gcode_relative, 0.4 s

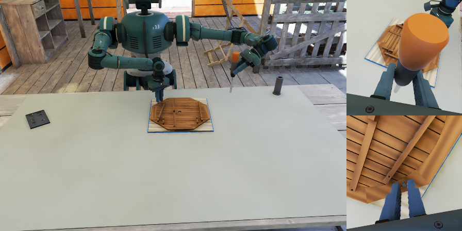R 325 67 49, 1 0 -100, 59 -81 0, 12. L 406 442 247, 13 -79 -60, -99 -17 1, 29. Base. Camera 1610 95 793, -83 3 -55, 5 100 -1

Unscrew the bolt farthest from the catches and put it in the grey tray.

T1 G91 G1 X-0.8 Y0.1 Z-4.6
T2 G91 G1 X0.0 Y0.0 Z0.0 A0.0 B0.0 C0.0 S0.1
